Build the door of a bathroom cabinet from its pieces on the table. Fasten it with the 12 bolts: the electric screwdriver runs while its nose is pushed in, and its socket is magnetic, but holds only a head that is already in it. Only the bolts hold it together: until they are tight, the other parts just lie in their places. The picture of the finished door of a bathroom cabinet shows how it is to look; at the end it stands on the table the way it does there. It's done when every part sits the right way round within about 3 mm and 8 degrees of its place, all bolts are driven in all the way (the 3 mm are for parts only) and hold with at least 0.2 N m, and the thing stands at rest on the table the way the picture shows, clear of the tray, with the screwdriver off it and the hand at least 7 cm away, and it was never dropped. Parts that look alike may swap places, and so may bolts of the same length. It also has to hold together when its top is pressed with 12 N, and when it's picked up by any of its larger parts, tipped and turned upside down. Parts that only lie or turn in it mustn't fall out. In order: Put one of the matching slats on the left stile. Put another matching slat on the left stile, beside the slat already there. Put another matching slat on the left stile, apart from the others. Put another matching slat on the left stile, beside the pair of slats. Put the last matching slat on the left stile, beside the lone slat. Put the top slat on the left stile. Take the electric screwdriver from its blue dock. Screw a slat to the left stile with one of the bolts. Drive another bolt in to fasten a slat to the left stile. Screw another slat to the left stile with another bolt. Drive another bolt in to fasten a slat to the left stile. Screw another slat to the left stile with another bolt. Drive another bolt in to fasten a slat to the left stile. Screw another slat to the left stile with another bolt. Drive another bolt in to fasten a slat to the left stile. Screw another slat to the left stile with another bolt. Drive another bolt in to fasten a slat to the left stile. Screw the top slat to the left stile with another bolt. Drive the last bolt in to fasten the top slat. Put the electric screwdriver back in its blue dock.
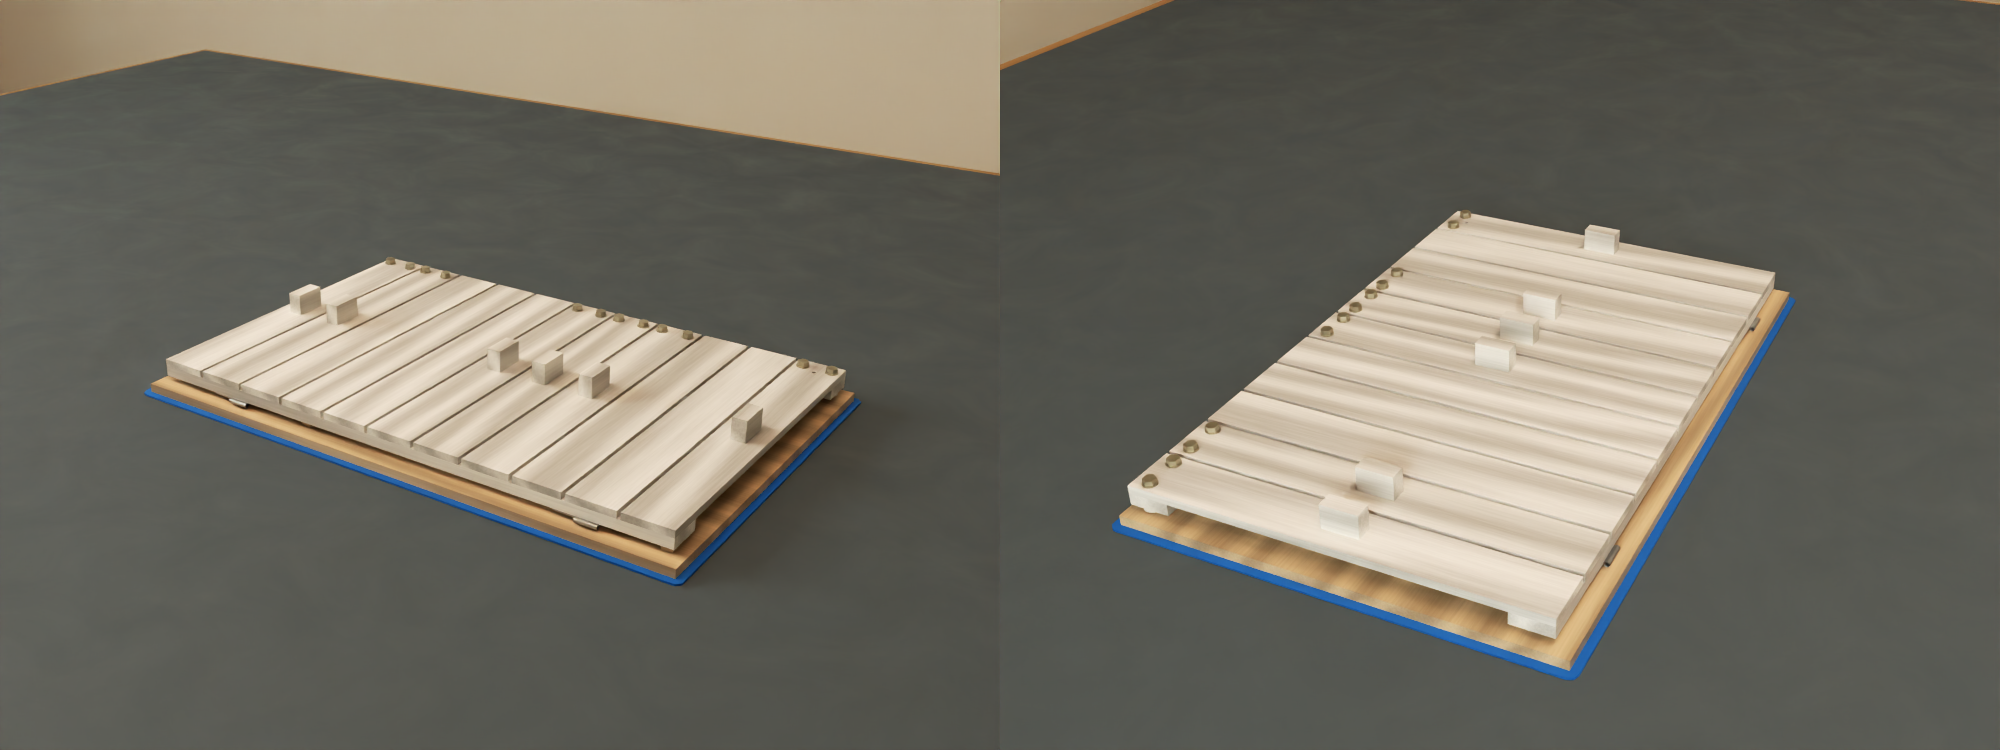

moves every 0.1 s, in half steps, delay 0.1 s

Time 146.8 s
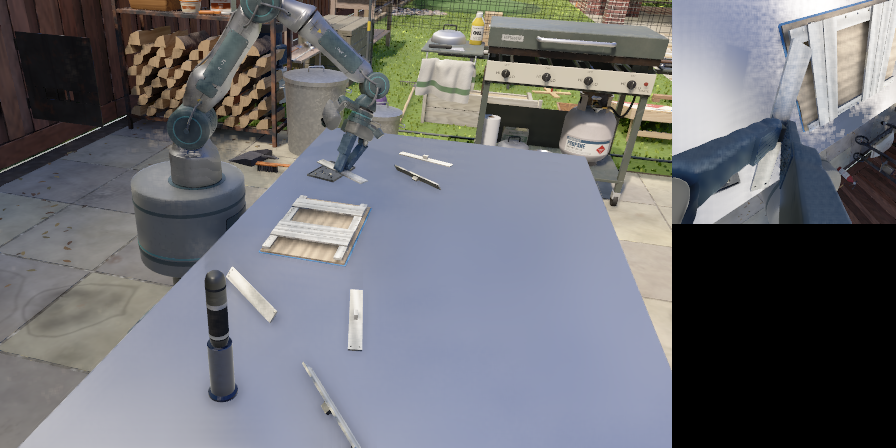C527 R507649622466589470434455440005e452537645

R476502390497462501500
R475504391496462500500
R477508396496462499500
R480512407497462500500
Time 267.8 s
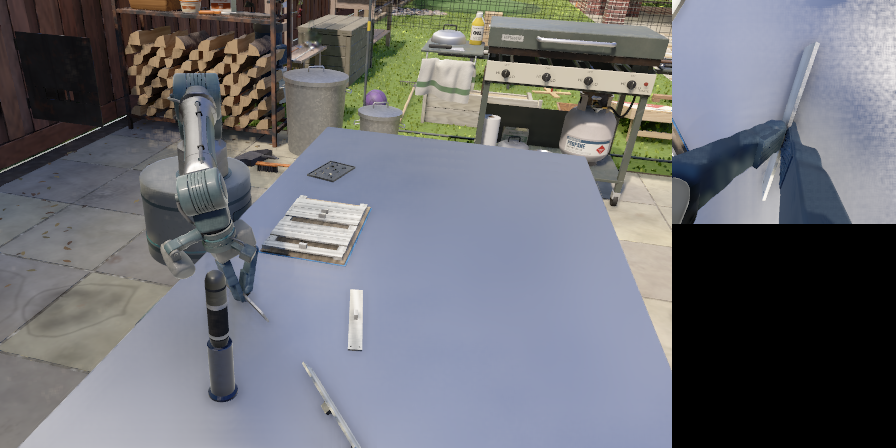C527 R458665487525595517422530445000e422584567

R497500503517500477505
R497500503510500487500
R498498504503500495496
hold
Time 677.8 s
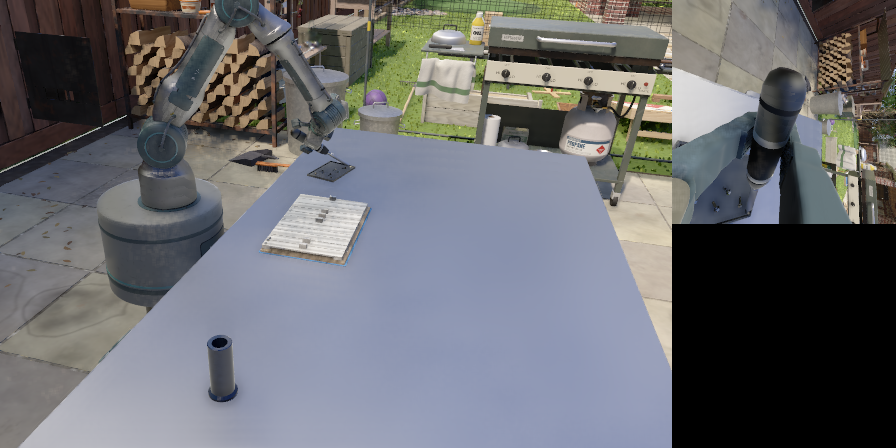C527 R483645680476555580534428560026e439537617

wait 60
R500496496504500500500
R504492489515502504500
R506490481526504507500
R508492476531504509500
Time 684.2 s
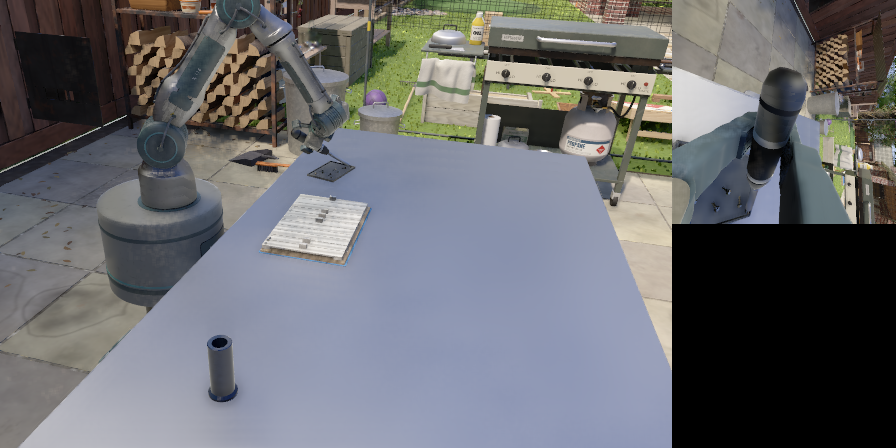C527 R484645679476551582535426557026e441538616

R508492480529502508500
R508496489516500505500
R504498500505500502500
R502500504
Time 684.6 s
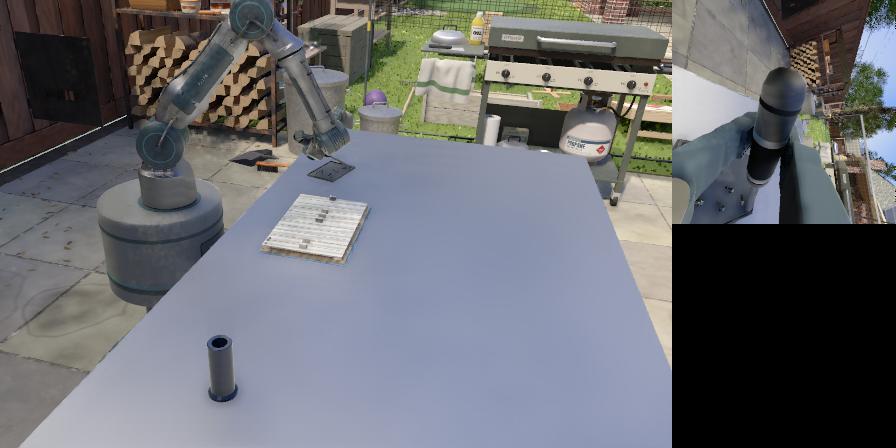C527 R486644676475534591541419542026e449543613

R501500502496498497500
R499500498489494496500
R497502499484490494500
R495504498481488493500
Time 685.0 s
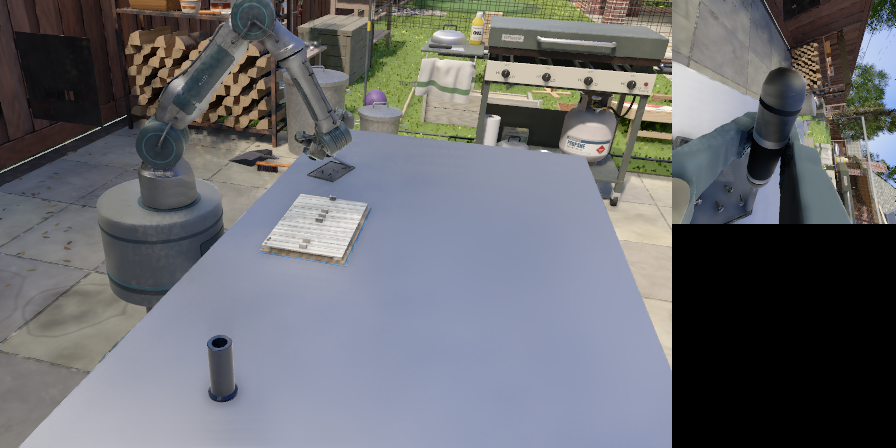C527 R487645676473537589539420545026e449543613

R494504496483488492500
R494504496482488493500
R495504498482488492500
R495504498482488492500
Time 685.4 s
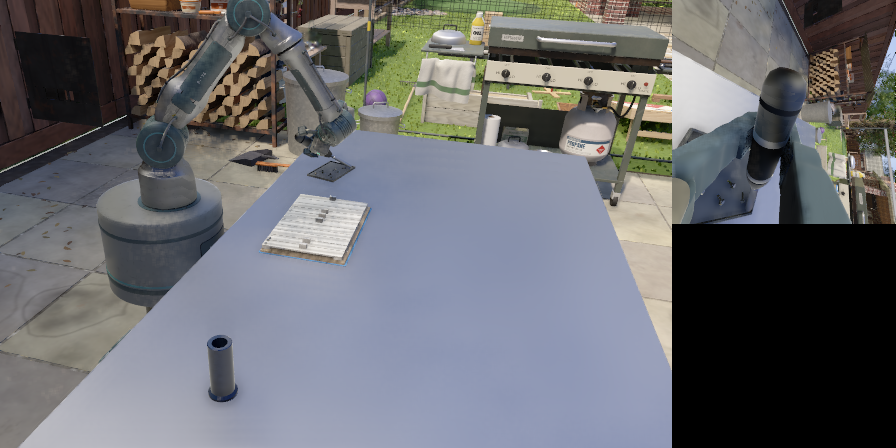C527 R486646676468549581531425558026e446541615

R496504495483488494500
R494504496483486493500
R495504497481486493500
R495504497481488493500
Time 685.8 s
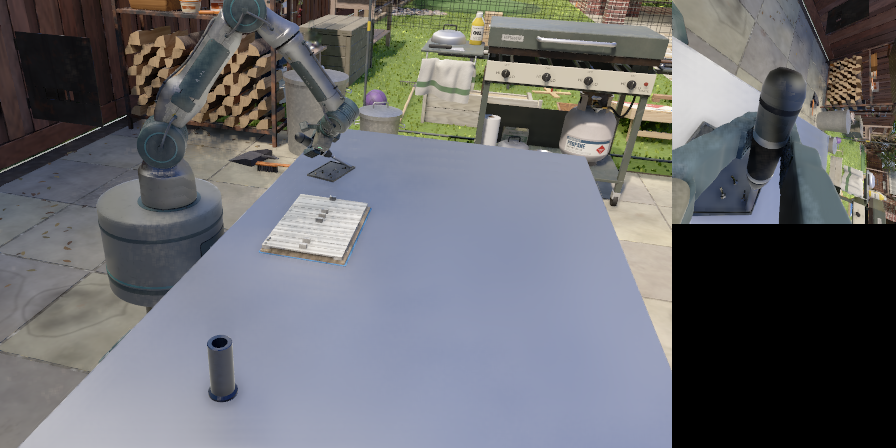C527 R485647675464561571521432570026e443539618

R495504495481488493500
R497504495484486492500
R497502495482486494500
R495504495482486493500
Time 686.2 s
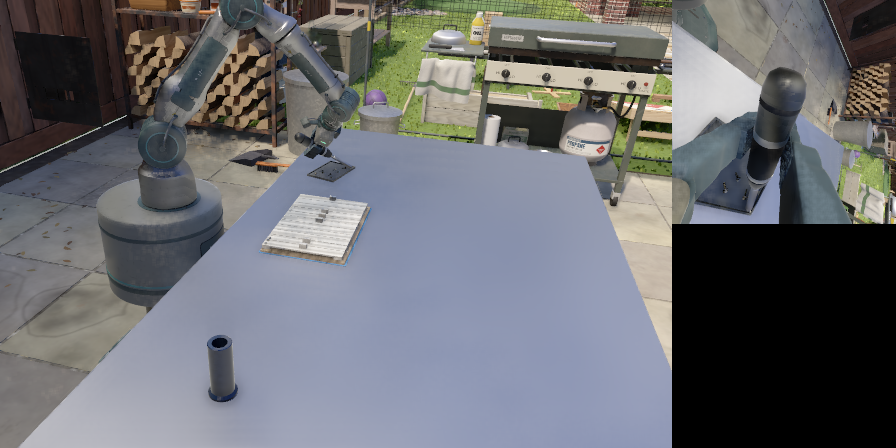C527 R484649675462572558511441580026e441538621

R495504495483486493500
R495502495483488492500
R497502494481486494500
R497502492481486494500
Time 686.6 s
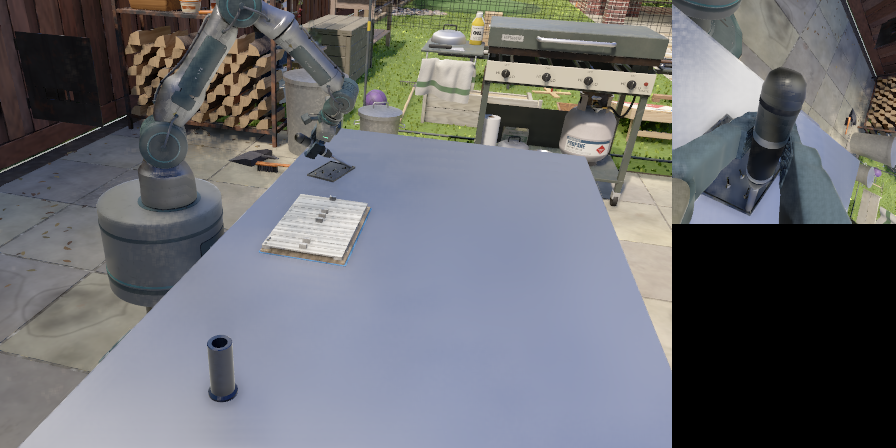C527 R484650674461580545501452587026e439537623

R498500494486488495500
R498496498492492496500
R498492500
R500490500
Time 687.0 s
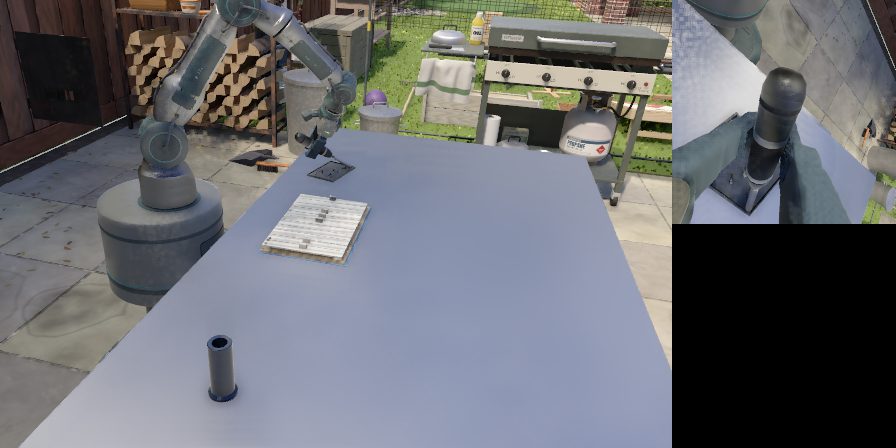C527 R484651673461586533493461592026e438537626

R502490498
R500490498
R500490500
R500490500
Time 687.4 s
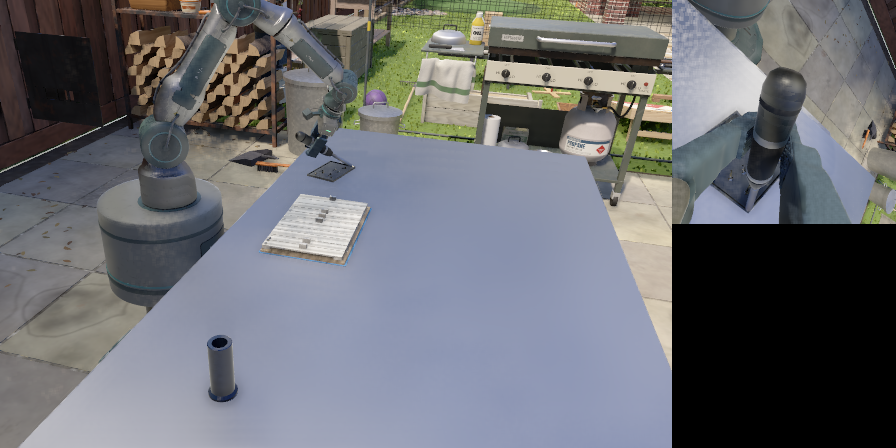C527 R484650673461586533492461592026e438537626

R498490500
R494490496
R490488496
R486484494
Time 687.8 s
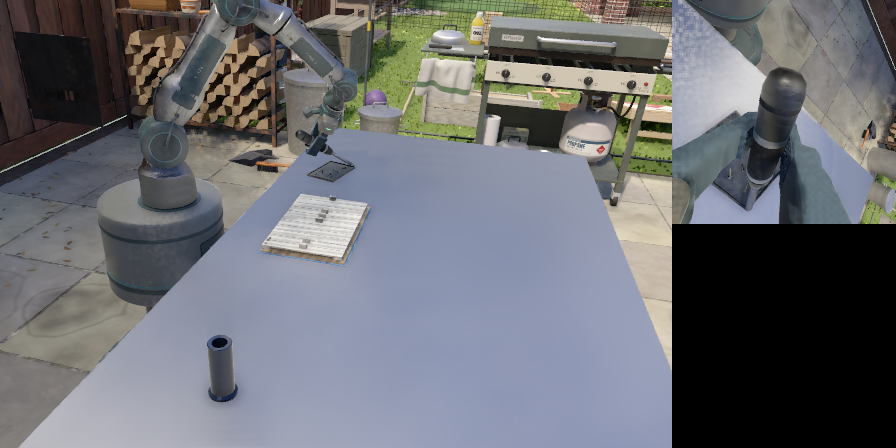C527 R484648673461586533492461592026e437537626

R486478494
R490474494
R494476494
R496484496
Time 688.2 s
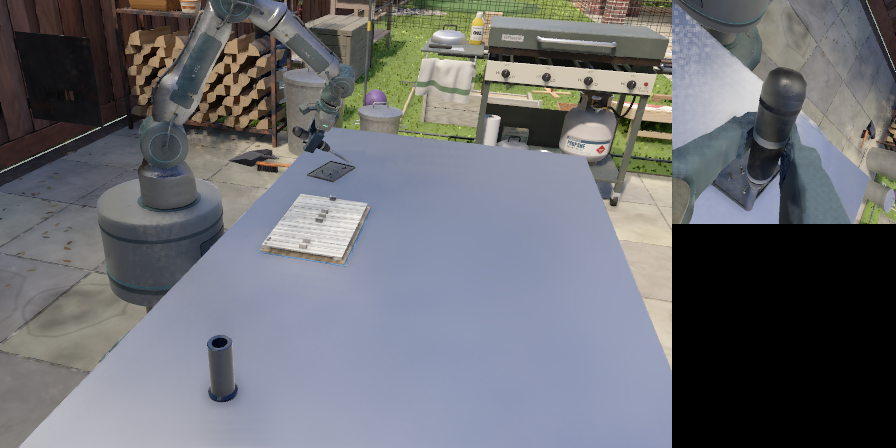C527 R482645672461586533492461592026e434535624

hold
hold
hold
hold
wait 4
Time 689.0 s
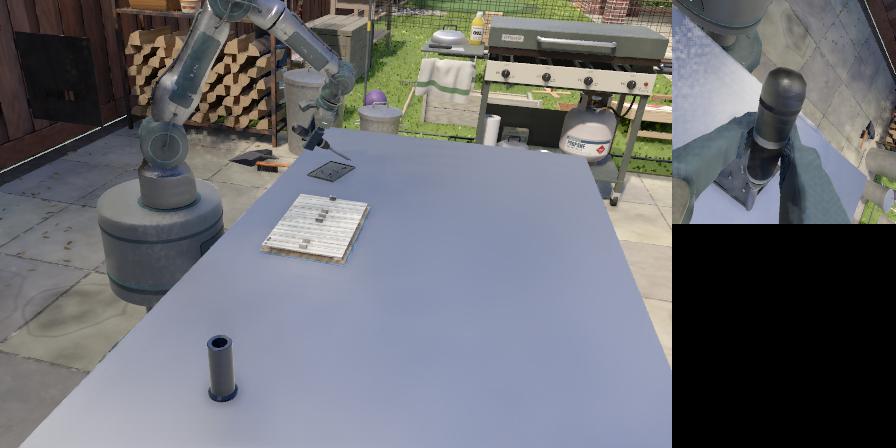C527 R482644672461586533492461592026e433534624

hold
hold
hold
hold
hold
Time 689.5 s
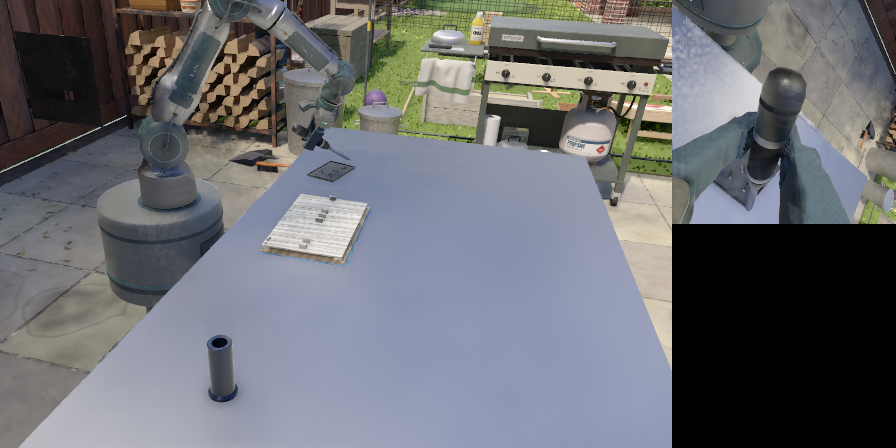C527 R482644672461586533492461592026e433534624

hold
hold
hold
hold
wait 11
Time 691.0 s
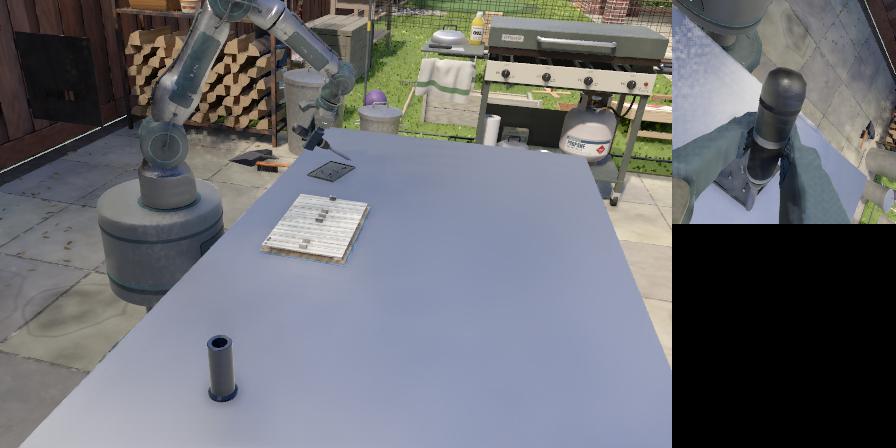C527 R482644672461586533492461592026e433534624

hold
hold
hold
hold
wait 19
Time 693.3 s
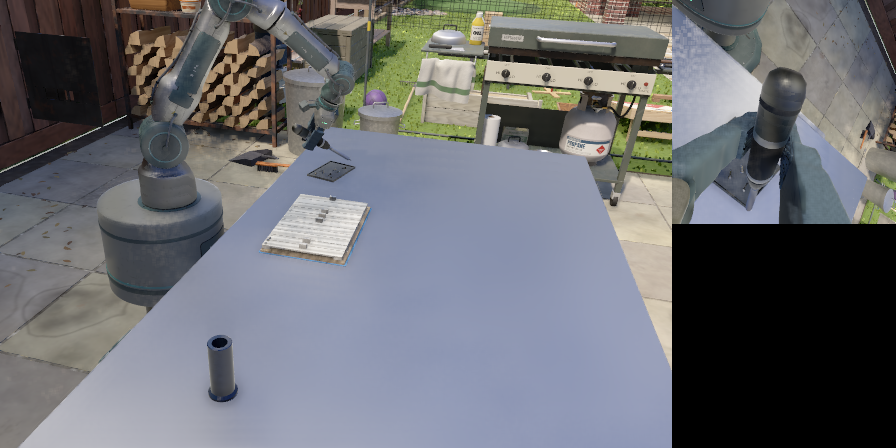C527 R482644672461586533492461592026e433534624

hold
hold
hold
hold
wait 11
